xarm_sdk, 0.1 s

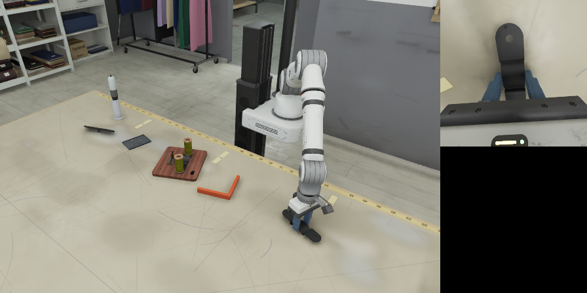R 419 -531 16, -1 -1 -100, -30 -95 1, 39. Base. Camera 692 -1303 844, -53 64 -55, 77 63 0
arm.set_servo_cartesian([418.6, -531.2, 16.3, 179.5, 0.4, -17.4])
arm.set_gripper_position(301)
base.move(0.0, 0.0, 0.0)

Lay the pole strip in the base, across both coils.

arm.set_servo_cartesian([418.7, -531.2, 21.1, 179.5, 0.4, -17.4])
arm.set_gripper_position(11)
base.move(-0.2, 0.0, 0.0)
